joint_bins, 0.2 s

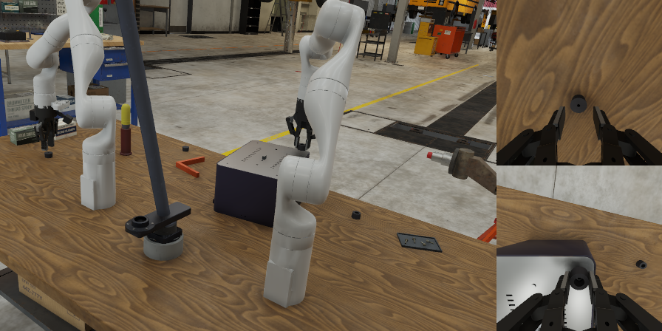R joints 19 43 -16 66 11 73 -22, 575 -68 196, 0 0 -100, 21 -98 0, 27. L joints -59 40 25 104 -25 41 158, 169 769 58, 0 0 -100, -86 -51 0, 42. Camera -730 -706 627, 79 51 -35, 57 -82 10

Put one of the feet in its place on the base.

128 129 128 130 128 125 128 44 128 128 128 128 128 128 128 126
